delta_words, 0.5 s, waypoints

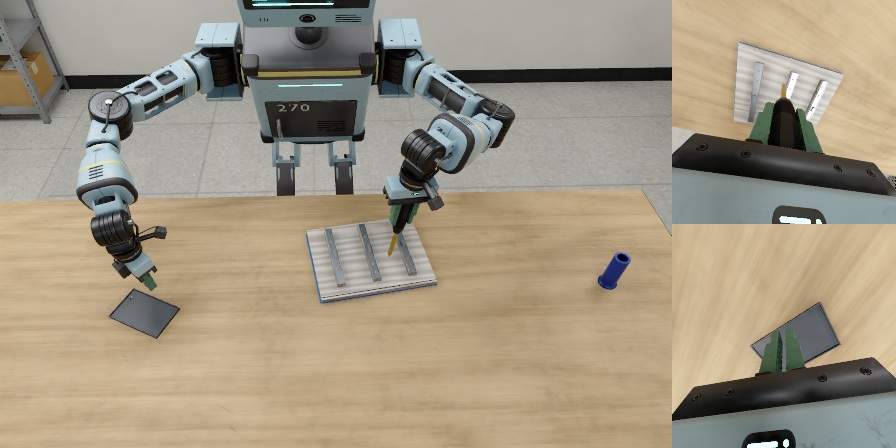R -462 1045 775, 13 99 1, 72 -9 -69, 7. L 158 883 847, -12 99 2, -96 -11 -24, 29. Base. Camera 1871, 0 73 68, 100 0 0

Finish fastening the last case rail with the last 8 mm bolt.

R left 72 down 18 near 26 tipnear 2 ccw 13 tipleft 7 open 1 L right 46 down 13 away 1 tipnear 1 cw 12 tipright 7 close 29 B500500500
